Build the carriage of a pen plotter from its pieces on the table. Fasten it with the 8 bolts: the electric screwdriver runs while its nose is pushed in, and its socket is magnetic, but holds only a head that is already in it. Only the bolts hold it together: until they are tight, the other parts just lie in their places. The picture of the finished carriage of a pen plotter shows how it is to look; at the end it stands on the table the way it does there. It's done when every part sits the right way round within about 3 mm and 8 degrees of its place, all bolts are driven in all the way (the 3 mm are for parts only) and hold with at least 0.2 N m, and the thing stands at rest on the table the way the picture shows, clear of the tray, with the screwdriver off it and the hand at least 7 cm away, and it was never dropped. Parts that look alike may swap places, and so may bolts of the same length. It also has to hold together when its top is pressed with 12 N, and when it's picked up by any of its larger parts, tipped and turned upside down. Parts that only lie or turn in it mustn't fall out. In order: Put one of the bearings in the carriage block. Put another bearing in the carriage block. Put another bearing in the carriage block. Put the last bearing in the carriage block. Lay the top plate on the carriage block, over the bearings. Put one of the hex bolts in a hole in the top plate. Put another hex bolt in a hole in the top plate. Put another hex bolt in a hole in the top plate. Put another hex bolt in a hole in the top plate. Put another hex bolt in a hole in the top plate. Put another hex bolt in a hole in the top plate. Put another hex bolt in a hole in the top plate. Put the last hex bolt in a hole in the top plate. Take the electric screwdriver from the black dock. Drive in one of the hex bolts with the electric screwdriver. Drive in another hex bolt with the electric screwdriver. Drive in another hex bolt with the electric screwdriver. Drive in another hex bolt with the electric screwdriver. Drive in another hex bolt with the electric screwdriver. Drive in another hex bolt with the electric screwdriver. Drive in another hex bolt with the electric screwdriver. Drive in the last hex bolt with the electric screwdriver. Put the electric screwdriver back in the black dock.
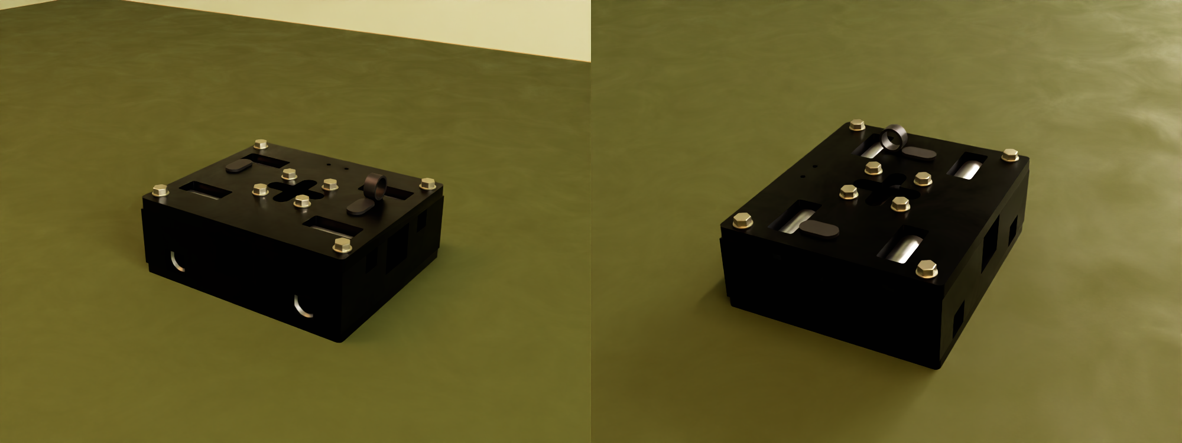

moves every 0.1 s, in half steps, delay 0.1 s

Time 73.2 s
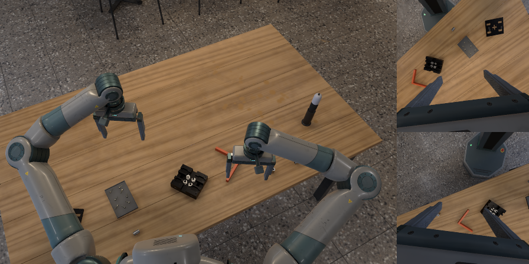C556 R549787394500600500400500506128e625738363 L436765423500600500400500506128e369735387

R500498498 L500498498
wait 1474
R500494498 L499494496
R500482498e498486502 L499482496e502486502
R500466498e498468502 L500466498e502468502
R500446498e498448502 L500446498e502448502
R499432496e498436502 L500432498e503436504
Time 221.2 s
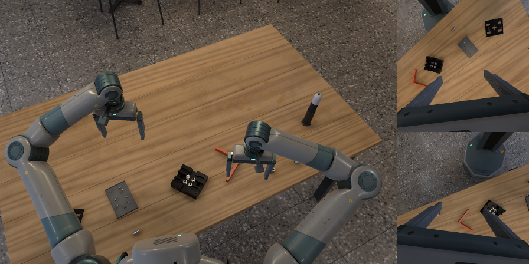C556 R549785395500600500400500506128e625736363 L436763423500600500400500506128e369733387

R499424496e498426502 L499424496e503426504
R500420498e499424504 L500422498e503424504
R500426498e501428504 L500426498e501428504
R500436498e501438506 L500434498e501438506
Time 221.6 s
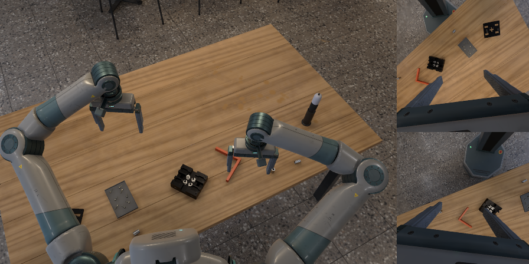C556 R549774394500600500400500506128e625725363 L436752423500600500400500506128e369722386

R500452498 L500452498e499454506
L500472498
hold
hold
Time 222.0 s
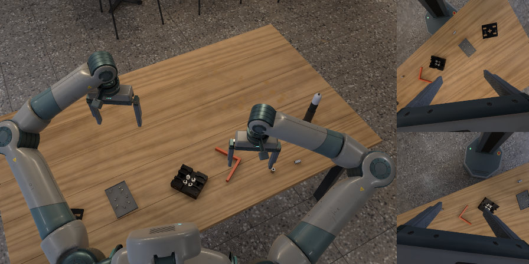C556 R549765394500600500400500506128e625716363 L436743423500600500400500506128e369713387

hold
hold
hold
hold
hold
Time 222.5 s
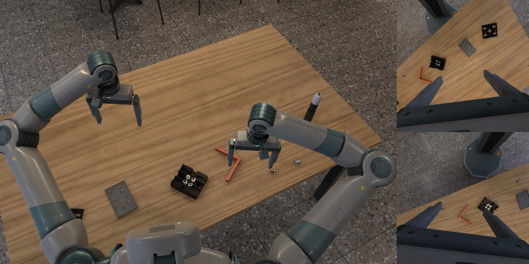C556 R549765394500600500400500506128e625715363 L436743423500600500400500506128e369713387

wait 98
B501498502
B503492509
L502498498 B507481522
B512469535
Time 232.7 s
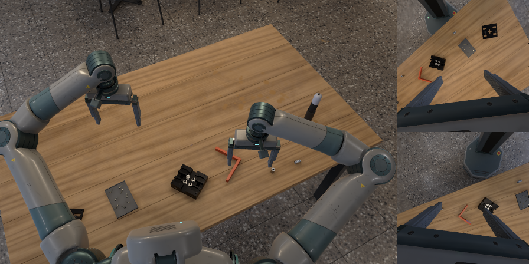C556 R548765396500600500400500504128e626715365 L435743423500600500400500504128e369713386

B516459546
B520451554
B523445562
B525441567
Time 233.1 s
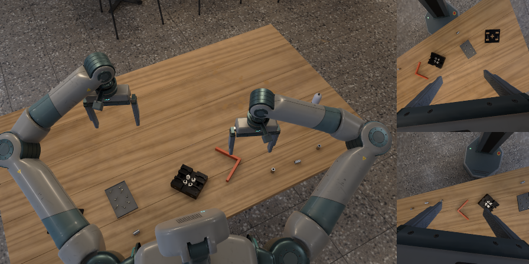C556 R550765411500600500401500490128e630715388 L434743421500600500401500490128e373713376

B525440569
B525441568
B524444565
B522449559
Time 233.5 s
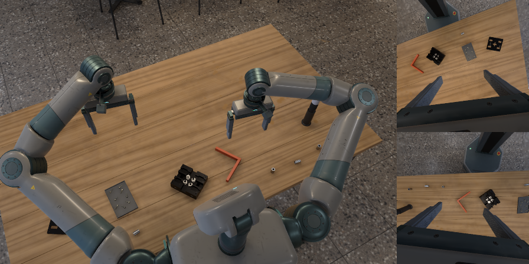C556 R548765431500600500405500470128e631715425 L433743418500600500405500470128e382713361

B518456551
B514465540
B510475529
B505486516
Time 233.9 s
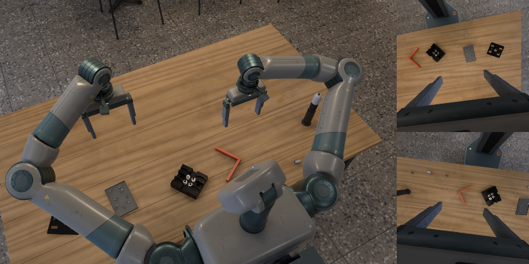C556 R544765446500600500410500457128e626715452 L432743416500600500410500457128e390713352

hold
hold
hold
hold
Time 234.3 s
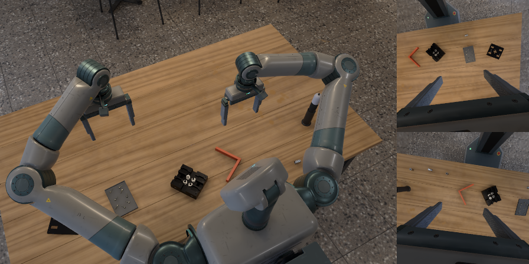C556 R543765446500600500411500455128e625715457 L431743414500600500411500455128e391713350

hold
hold
hold
hold
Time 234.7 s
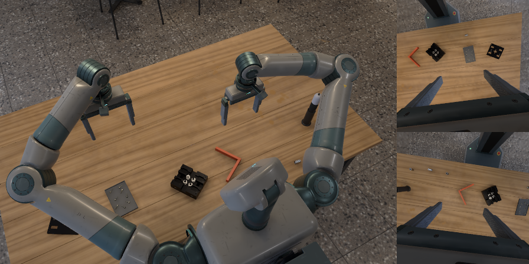C556 R543765447500600500410500455128e625715457 L431743415500600500411500455128e392713350

hold
hold
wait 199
R504500497500498500488
R507508495498492502500
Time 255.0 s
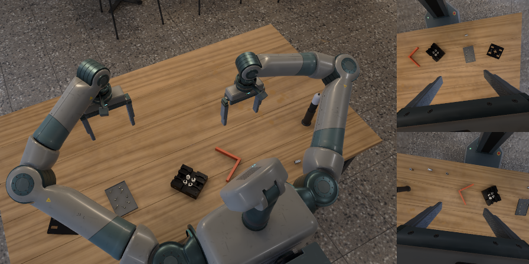C556 R543765447500600500410500455128e625715457 L431743415500600500411500455128e392713350

R517520493495482507460
R531542491490462512461
R547562487487446518460
R560580483486430526464
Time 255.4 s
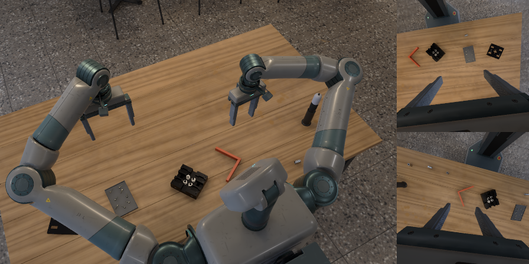C556 R546769446497600496417495444062e629719457 L431743415500600500411500455128e392713350

R572592479484420531484
R573596477487416536500
R575600477488414538500
R575600477492414542500
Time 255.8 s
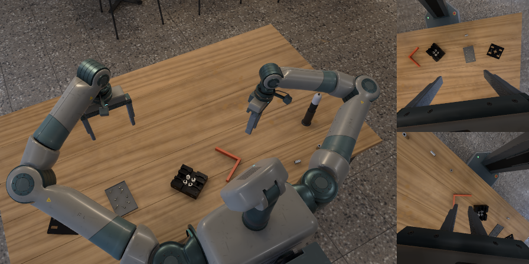C556 R557784443484597483451477416032e648733450 L431743415500600500411500455128e392713350

R576604479495416545500
R576608481499420549500
R574612483501422550500
R572612481504426552500
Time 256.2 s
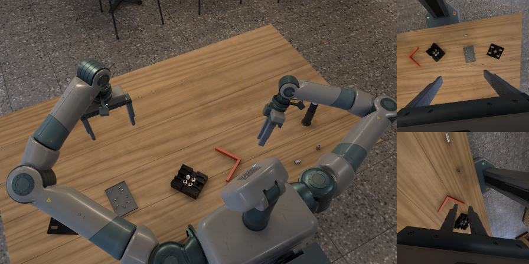C556 R569801440471590469500467405032e667744435 L431743415500600500411500455128e392713350

R570610481506430552500
R568610480508432553500
R564608480510436555500
R558606481512440555500
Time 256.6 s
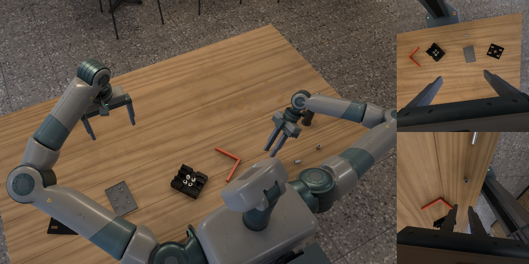C556 R580820437460581456545476414032e677747423 L431743415500600500411500455128e392713350

R552602484514448551500
R540590486512462539500
R528576488508476525500
R515554492e490514512
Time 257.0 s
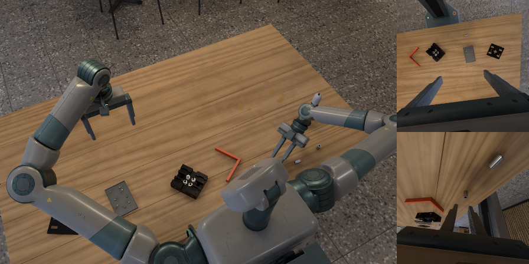C556 R588836434453572449571496429032e679750420 L431743415500600500411500455128e392713350

R507536495503494506500
R502518498
hold
hold
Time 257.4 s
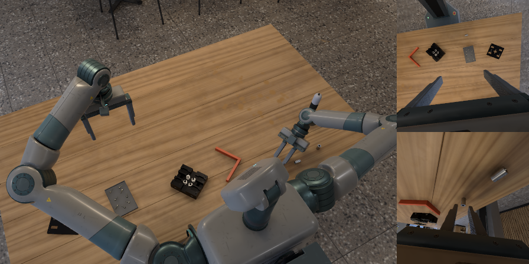C556 R590842434452570448573500432032e678751421 L431743415500600500411500455128e392713350

hold
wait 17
R500504498
R500512498
R499524496
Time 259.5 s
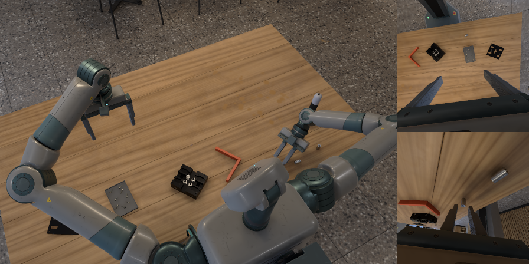C556 R590843434452570448574500432032e678752421 L431743415500600500411500455128e392713350

R497532496500500498500
R499532496
R500526498
R500516498
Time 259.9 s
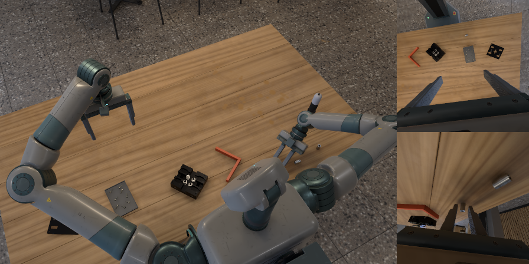C556 R590848434452571447574499432032e677754423 L431743415500600500411500455128e392713350

hold
hold
R500500498500500500468
hold
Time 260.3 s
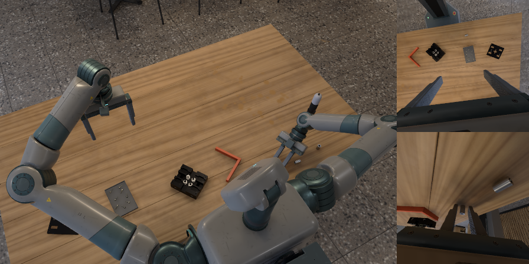C556 R590849434452571448574499432032e676755423 L431743415500600500411500455128e392713350

R500498498
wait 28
R500492498
R500484498
R500466500
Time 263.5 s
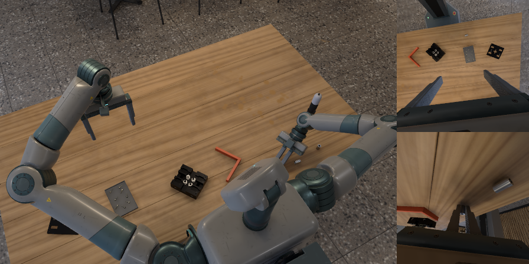C556 R590849434452571447574499432015e676755423 L431743415500600500411500455128e392713350

R500448498
R487438496495502495500
R470436490488504486500
R440444481475508471500
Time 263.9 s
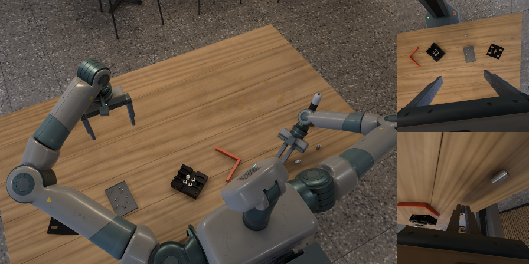C556 R589843434453571448573499432015e678752422 L431743415500600500411500455128e392713350

R415454474465510459500e431528577
R395464471461514445500
R382472471462516435500
R376472470469518426500
